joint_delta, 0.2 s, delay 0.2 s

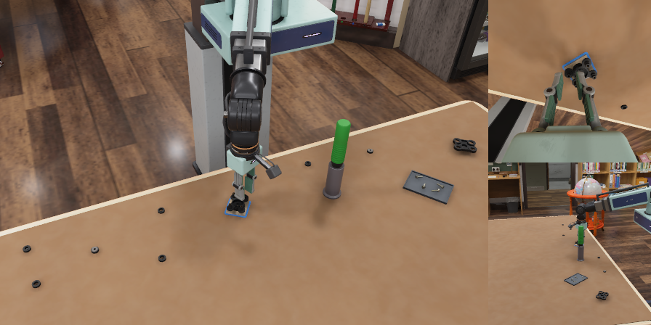R joints 28 74 21 35 0 -74 -52, 491 -231 49, 0 0 -100, 40 -92 0, 24. Torso joints 685. Base. Camera 1267 -573 879, -69 30 -66, 40 92 0

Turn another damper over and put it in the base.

R524527523523434429472504
